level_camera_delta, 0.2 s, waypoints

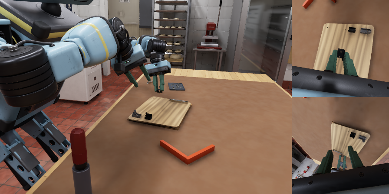R -11 214 752, 45 82 36, -88 47 3, 40. L 66 307 943, 7 84 -54, -88 30 36, 17. Base. Camera 426, 1 35 94, 100 -2 0

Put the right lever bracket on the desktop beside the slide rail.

R500500500 L503505513508514491497
